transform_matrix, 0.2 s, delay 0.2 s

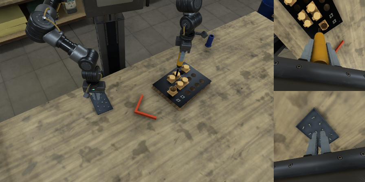R 548 -235 94, 0 0 -100, -35 -94 0, 8. L 576 227 306, 0 0 -100, 91 -42 0, 30. Base. Camera 1242 -256 1047, -56 21 -80, 31 95 3
right matrix: 0.938 -0.348 -0.001 0.548 -0.348 -0.938 0.001 -0.235 -0.001 0.000 -1.000 0.094; gripper: 0.008
left matrix: 0.423 0.906 0.002 0.576 0.906 -0.423 -0.003 0.227 -0.002 0.004 -1.000 0.306; gripper: 0.030
base: 0.000 0.000 0.000

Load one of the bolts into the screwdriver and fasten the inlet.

right matrix: 0.962 -0.274 0.002 0.556 -0.274 -0.962 0.001 -0.204 0.002 -0.001 -1.000 0.043; gripper: 0.009
left matrix: 0.423 0.906 0.002 0.576 0.906 -0.423 -0.005 0.219 -0.004 0.004 -1.000 0.309; gripper: 0.000
